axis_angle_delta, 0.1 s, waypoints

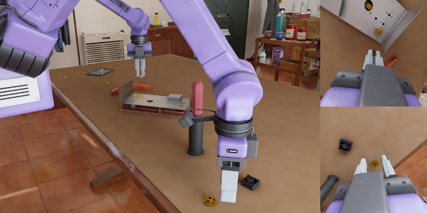R 369 -532 803, 0 0 -100, -68 -73 0, 46. L 533 152 873, 0 0 -100, -87 49 0, 10. Base. Camera 10 -875 1155, 48 80 -35, 85 -52 -2

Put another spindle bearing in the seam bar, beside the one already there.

right position: 0.0 0.0 0.1
left position: -4.9 -5.2 -3.0; rotation: -0.02 0.02 -1.00 19.3; gripper: 0.0
